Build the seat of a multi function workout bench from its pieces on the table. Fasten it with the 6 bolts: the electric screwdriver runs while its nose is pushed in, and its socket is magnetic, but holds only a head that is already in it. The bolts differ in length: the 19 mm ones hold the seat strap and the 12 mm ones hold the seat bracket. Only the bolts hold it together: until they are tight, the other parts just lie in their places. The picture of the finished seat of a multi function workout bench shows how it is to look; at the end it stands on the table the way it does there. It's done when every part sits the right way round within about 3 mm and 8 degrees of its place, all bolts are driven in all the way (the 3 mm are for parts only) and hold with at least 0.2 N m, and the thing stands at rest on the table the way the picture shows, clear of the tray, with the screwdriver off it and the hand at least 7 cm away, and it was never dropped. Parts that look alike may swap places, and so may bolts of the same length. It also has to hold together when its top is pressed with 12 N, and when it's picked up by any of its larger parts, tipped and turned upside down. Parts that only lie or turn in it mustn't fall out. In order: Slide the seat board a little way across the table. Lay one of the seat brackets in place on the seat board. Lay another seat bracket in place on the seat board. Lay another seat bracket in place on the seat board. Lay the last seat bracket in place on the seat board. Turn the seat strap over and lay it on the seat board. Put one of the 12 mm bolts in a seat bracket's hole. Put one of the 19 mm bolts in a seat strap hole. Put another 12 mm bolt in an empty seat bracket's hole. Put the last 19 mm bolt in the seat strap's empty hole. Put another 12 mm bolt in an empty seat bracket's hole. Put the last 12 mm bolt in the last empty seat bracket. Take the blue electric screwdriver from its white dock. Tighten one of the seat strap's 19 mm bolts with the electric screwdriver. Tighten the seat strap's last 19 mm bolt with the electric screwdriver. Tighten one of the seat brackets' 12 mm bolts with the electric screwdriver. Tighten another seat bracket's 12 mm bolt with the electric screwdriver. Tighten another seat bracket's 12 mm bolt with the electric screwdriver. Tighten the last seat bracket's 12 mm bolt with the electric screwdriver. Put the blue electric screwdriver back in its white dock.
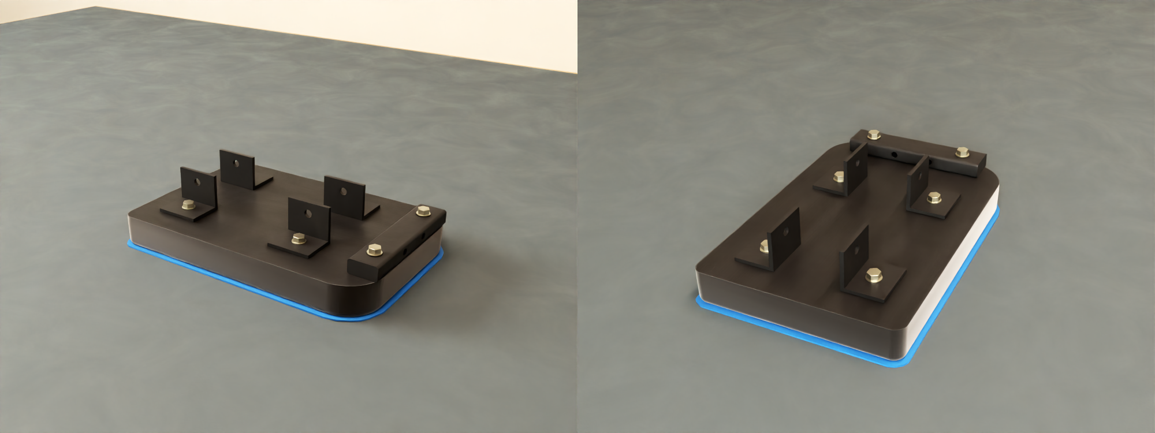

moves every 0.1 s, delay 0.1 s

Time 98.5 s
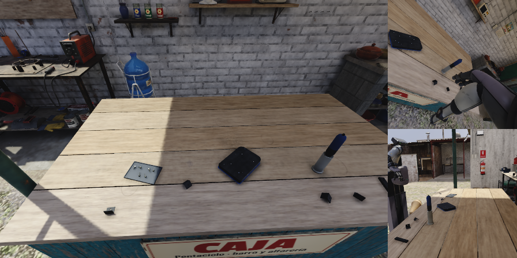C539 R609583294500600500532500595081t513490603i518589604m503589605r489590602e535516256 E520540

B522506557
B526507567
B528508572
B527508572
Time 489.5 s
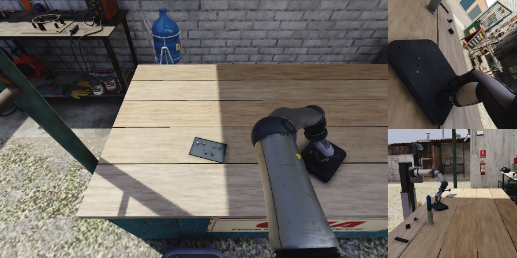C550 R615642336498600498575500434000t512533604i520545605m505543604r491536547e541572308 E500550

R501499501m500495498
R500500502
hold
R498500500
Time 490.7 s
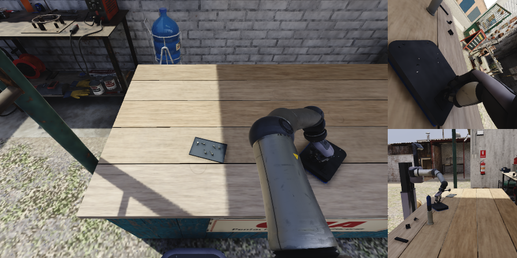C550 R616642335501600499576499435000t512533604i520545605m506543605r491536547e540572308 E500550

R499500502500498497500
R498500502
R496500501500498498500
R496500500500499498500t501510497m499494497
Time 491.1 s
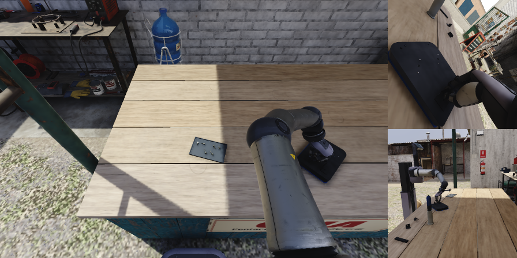C550 R616642336503600499577497436000t512534604i519546605m506543605r491536547e539573308 E500550

R496499498501499497500
R497500497i499496499
R498500497501499497500
R500500497
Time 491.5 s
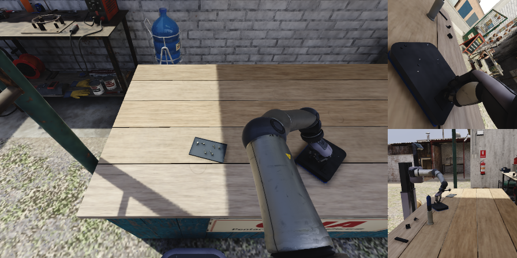C550 R615642336506600499578495437000t513534604i519546605m506543605r491536547e536572308 E500550

R501500498500499498500
R501501499500499498500
hold
R499501500
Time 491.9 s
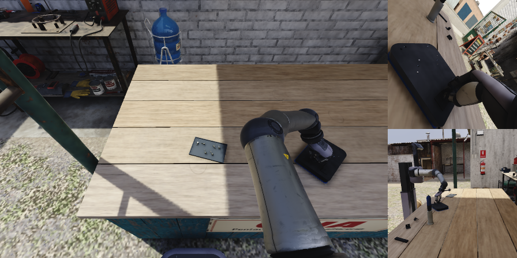C550 R615642335508600500578493438000t513534604i519546605m506543605r491536547e536573308 E500550

R499501500500500499500
R499501500
R499501500
hold
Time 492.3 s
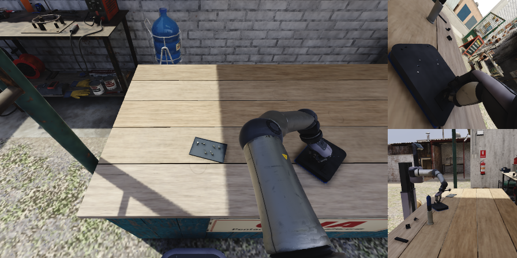C550 R615642336509600500578493438000t513534604i519546605m506543605r491536547e535573308 E500550

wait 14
Ri500496498
hold
hold
hold
Ri499497499
hold
hold
Rt500509497
Ri500496499
hold
hold
hold
Ri499497499
hold
hold
hold
Rm498493496
hold
Rm499494497
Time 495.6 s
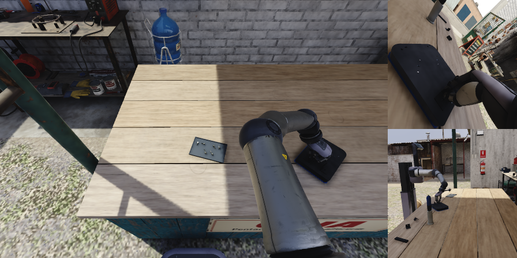C550 R615642336509600500578493438000t513534604i520546605m505543605r491536547e535573308 E500550

hold
hold
hold
hold
hold
hold
hold
hold
Ri499496499
hold
hold
Ri499496498
hold
hold
hold
hold
hold
hold
hold
hold
hold
hold
hold
hold
hold
hold
hold
hold
hold
hold
hold
hold
hold
hold
hold
hold
hold
hold
hold
hold
hold
hold
hold
hold
hold
hold
hold
hold
hold
Rt499509497
hold
hold
hold
hold
hold
Rt500509497
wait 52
Rm499495498
hold
hold
hold
hold
Rt500508497m500496498
R499500499t500503499i500499500m500498499
R499499499t500499500i500501500m500501500
R500499499500504502500t500498500i500502500m500502500e503506500
R500499498500510504500t500497500i500503500m500503500
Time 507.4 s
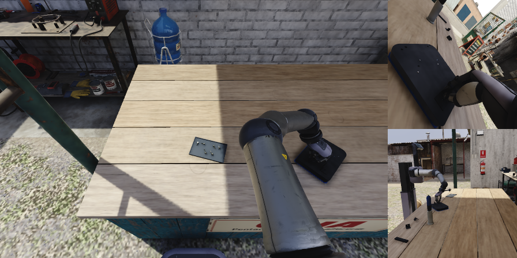C550 R615642336509600500578493438000t513533604i520547605m505544605r491536547e535574308 E500550

R500499498501514507500t500496500i500504500m500504500
R499498498501516507500t500496500m500506500r500499503
R499498498501512506500r500498505
Rr500498506
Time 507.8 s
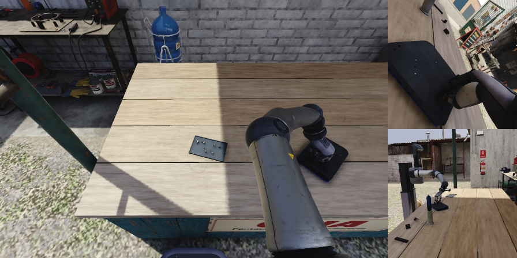C550 R618639330503600499570497428008t513529604i520551605m505548605r491536548e542571303 E500550

R498500499t500499500r500499505
R499502499m500501500
R499503499r500500502
R500502500
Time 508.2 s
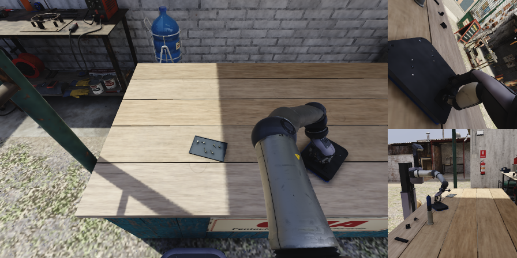C550 R617639330500600500565500424011t512527604i520551605m505551605r491534554e545571303 E500550

R500501500
R499500499
R499498499
R499495500t501497500i500503500m500503500
R499488501t500495500i500504500m500504500
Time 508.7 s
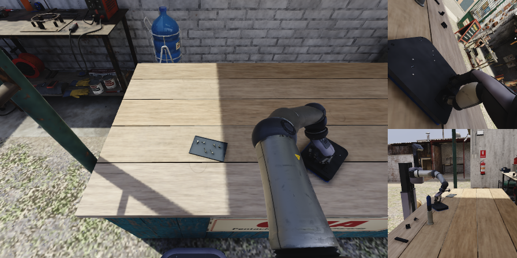C550 R618639330500600500565500424012t513527604i520551605m505552605r491534555e545571303 E500550

R499481501
R499479500t500498500
R499481498
R499487498500501500500
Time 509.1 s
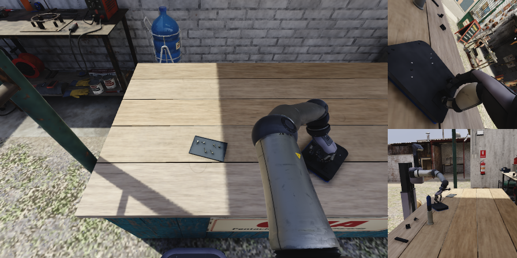C550 R618634330500600500566500425020t513523604i520555605m505556605r491534555e544568303 E500550

hold
hold
hold
hold
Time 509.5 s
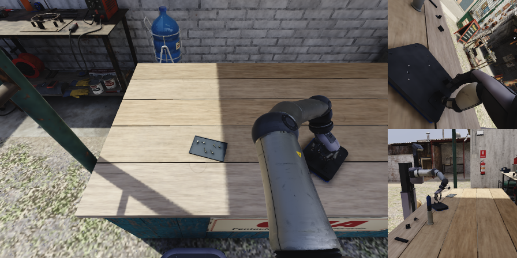C550 R618632330500600500565500424020t513523604i520555605m505556605r491534555e544567303 E500550

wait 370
R499499499500501500500
R494499494500508500500
R489499489500518500500
R482500483500529500500
R478500479500537500500
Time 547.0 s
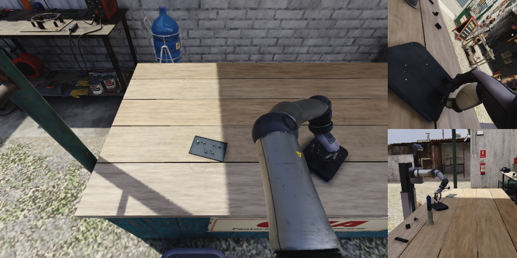C550 R616632328500600500556500417020t513523604i520555605m505556605r491534555e544567303 E500550

R475500477500542500500
R474498475500544500500
R473497475500544500500
R473497474500544500500
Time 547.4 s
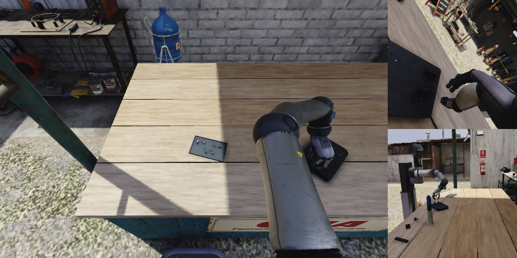C550 R608632321500600500513500401020t513523604i520555605m505556605r491534555e544567303 E500550

R473498475500544501500
R473499475500544501500
R474500476499543501500
R476499477499540500500
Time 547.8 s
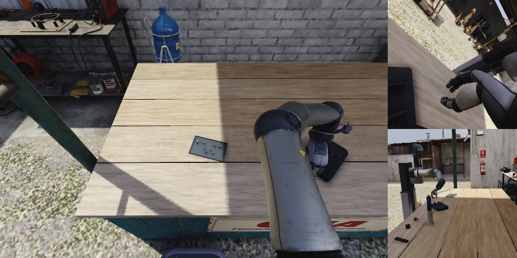C550 R599632313500600500463500407020t513523604i520555605m505556605r491534555e544564303 E500550

R480498481499534500500
R484498484500527500500
R488498489500521500500
R491499491500515500500
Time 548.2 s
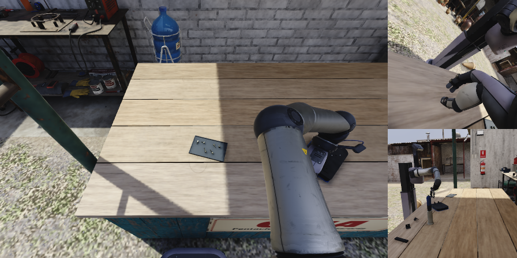C550 R593632307500600500431500427020t513523604i520555605m505556605r491534555e543561302 E500550

R493499494500511500500
R495499495500508500500
R496499496500506500500
R497500497500505500500
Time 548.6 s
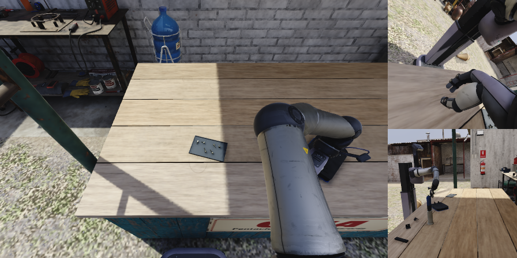C550 R591632305500600500422500437020t513523604i520555605m505556605r491534555e543560302 E500550

hold
hold
hold
hold
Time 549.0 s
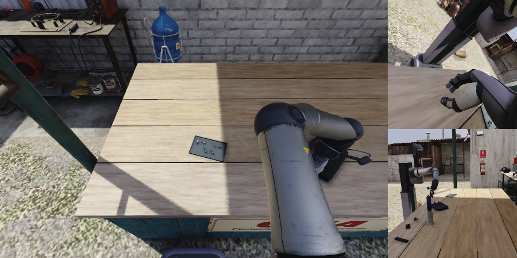C550 R591632305500600500420500440020t513523604i520555605m505556605r491534555e543560302 E500550

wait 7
B500497500
B500490500
B500482500
B500474501
B500466501
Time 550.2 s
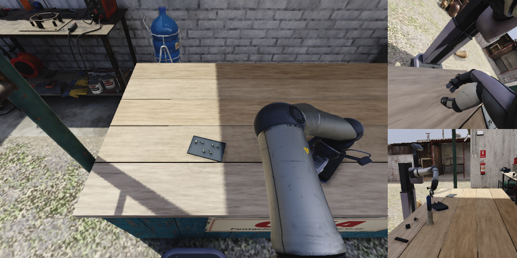C550 R590634306500600500420500440020t513523604i520555605m505556605r491534555e544562303 E500550

B500459501
B500452500
B500446501
B500441501
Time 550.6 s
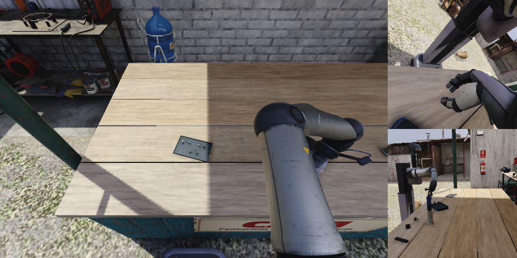C550 R591634308500600500420500440020t513523604i520555605m505556605r491534555e543562306 E500550

B500437501
B500432501
B500429501
B500426501
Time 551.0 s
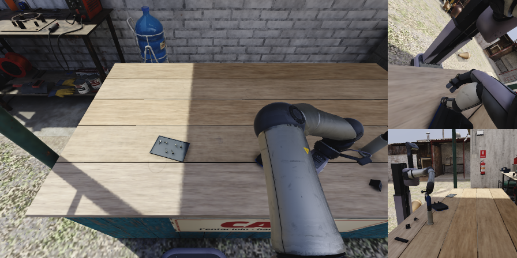C550 R594637308500600500420500440020t513523604i520555605m505556605r491534555e550565306 E500550

B501425501
B501424502
B500424501
B500425501
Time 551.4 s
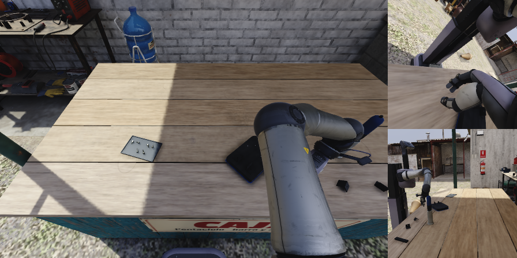C550 R593635307500600500420500440020t513523604i520555605m505556605r491534555e545563305 E500550

B500427501
B500430501
B500434501
B500438501
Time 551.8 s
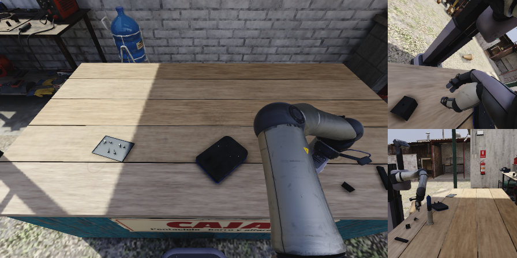C549 R593635309500600500420500440020t513523604i520555605m505556605r491534555e545563306 E500550

B500443501
B500449501
B500455501
B500462501
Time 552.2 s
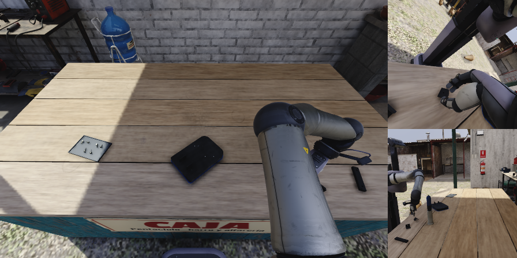C550 R589634307500600500420500440020t513523604i520555605m505556605r491534555e541561304 E500550

B500469501
B500477500
B500485500
B500493500
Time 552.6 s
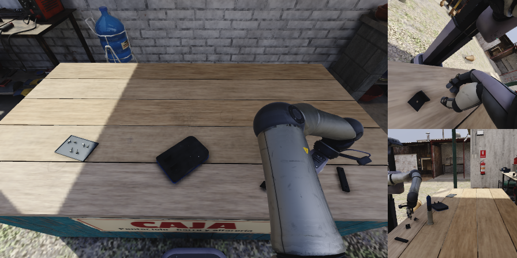C550 R588631305500600500420500441020t513523604i520555605m505556605r491534555e540558303 E500550

hold
hold
hold
hold
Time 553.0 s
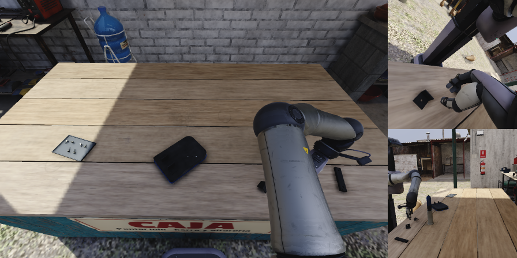C550 R586630305500600500420500441020t513523604i520555605m505556605r491534555e539558303 E500550

hold
hold
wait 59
R501500499
R507507495
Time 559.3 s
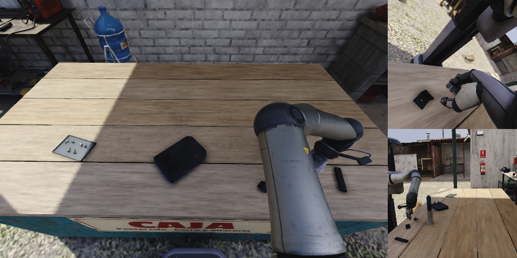C550 R587631305500600500420500441020t513523604i520555605m505556605r491534555e539558303 E500550

R515515492500501500500
R517522490
R515525491
R508524493
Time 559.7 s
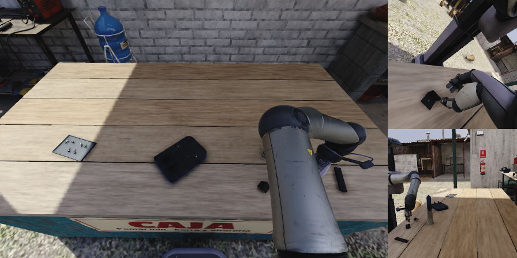C550 R590635303500600499419500441020t513523604i520555605m505556605r491534555e543561303 E500550

R503521496
R500514498
hold
hold
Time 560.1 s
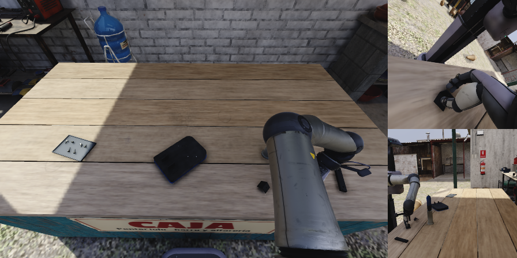C550 R592642302500600499419500441020t513523604i520555605m505556605r491534555e546566303 E500550

hold
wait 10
Rt500505500i500495500m500495500
hold
Ri500495500m500495500
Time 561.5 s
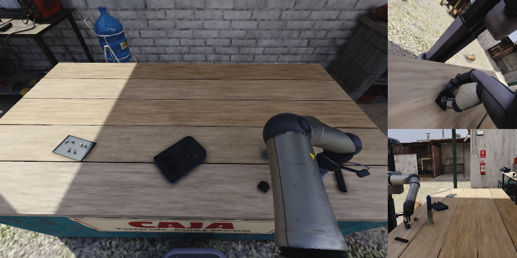C550 R592643302500600499419500441018t513524604i520554605m505555605r491534555e546566303 E500550

Rt500504500i500495500m500495500
Rt500504500i500495500m500495500
Rt500504500i500495500m500495500
Rt500504500i500494500m500495500
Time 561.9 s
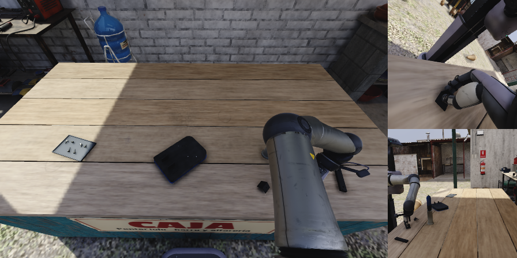C550 R592643302500600499419500441004t513530604i520547606m505547605r491534555e546566303 E500550

Rt500504500m500495500
R499497499t500502500m500498499
R499489499t500504498i499497498m500498498
R499481500500501500500t501509497i498496498m499497498r500500498
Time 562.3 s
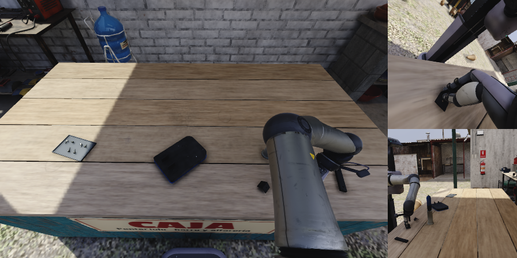C550 R592643302500600499419500441000t513531605i521544606m505544606r491534555e546566303 E500550

R499476500t501512495i498495497m499495497
R499476499i499495498r500500497
R499483499
Rr500500498
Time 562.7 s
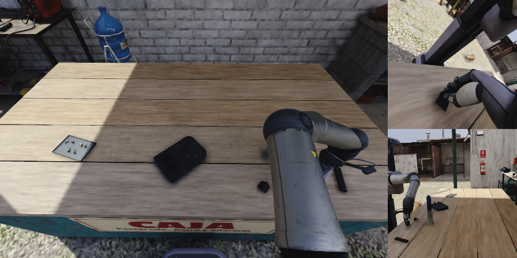C550 R592635302500600500418500442000t512533604i520543605m505544605r491534553e545561303 E500550

Ri498494498r500500498
Rr500500498
Rr500500498
Rr500501498
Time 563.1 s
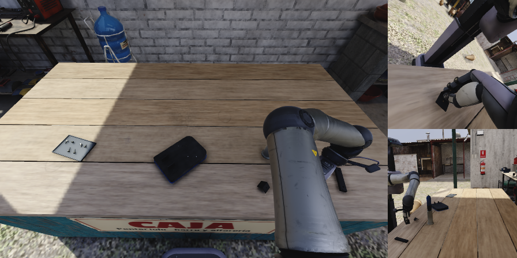C550 R592634302500600499419500442000t512533604i520543605m505544605r491534550e544561303 E500550

Rr500501498
Rr500501498
hold
Rr500501499
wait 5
Rm500495498
hold
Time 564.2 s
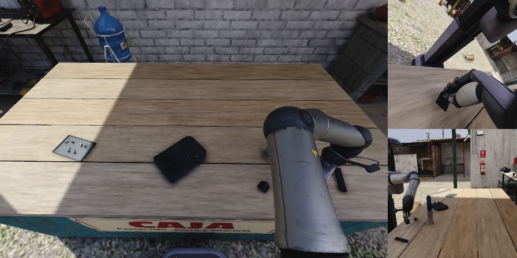C550 R592634302500600499418500442000t512533604i520543606m505544605r491536547e544561303 E500550

hold
hold
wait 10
Rt502510497
hold
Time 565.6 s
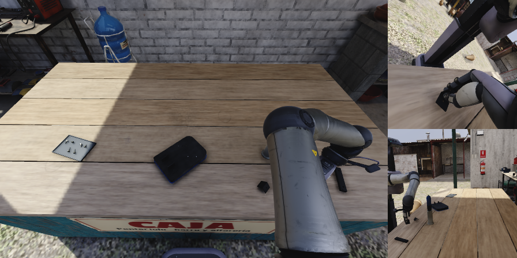C550 R592634302500600499419500442000t512533604i520543605m505544605r491536547e544561303 E500550

hold
hold
hold
hold
hold
Rt501511496
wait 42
Ri499495498
hold
hold
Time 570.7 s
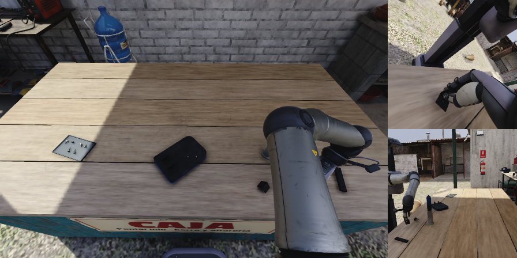C550 R592634302500600499419500442000t513533604i520543605m505544605r491536547e544561303 E500550

hold
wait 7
R496499501 B499498499
R491499503501499500500 B498495497
R487499505t502511496 B498491495
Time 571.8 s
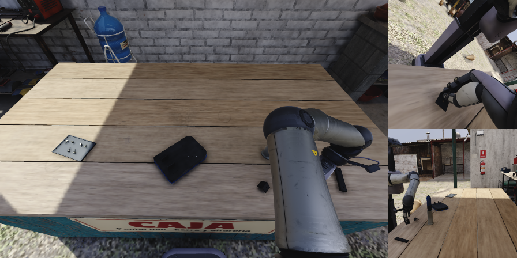C550 R592634302500600499418500442000t513533604i520543605m505544605r491536547e545561302 E500550

R485499506 B498490495
R486499506500499500500 B498491496
R489499505 B498494497
hold
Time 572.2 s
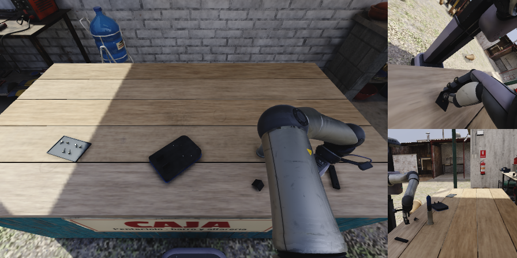C550 R592636307500600500420500440000t513533604i520543605m505544605r491536547e544562305 E500550

hold
hold
hold
hold
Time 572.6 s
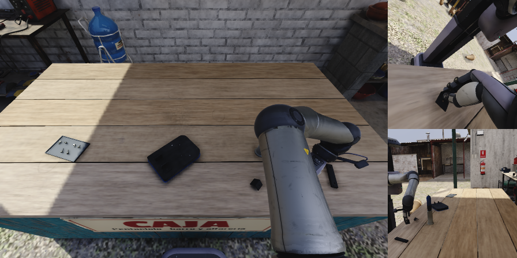C550 R590636308500600500420500440000t513533604i520543605m505544605r491536547e543562306 E500550

hold
hold
R499499499
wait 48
Rt501511496
hold
hold
hold
hold
hold
hold
Ri498494498
hold
